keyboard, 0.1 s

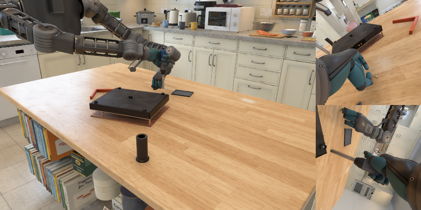R 74 294 1219, 91 32 -26, 27 3 96, 0, tips 65 96 78, 21 32 75, 5 29 62, -11 31 64. L -5 487 1414, -8 99 9, 56 -3 83, 3, tips 18 -34 107, 18 -60 108, 6 -44 74, -10 -41 66. Base. Camera 521, 0 38 92, 100 1 0

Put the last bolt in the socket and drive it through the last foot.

L> f1 s1 e4 x1
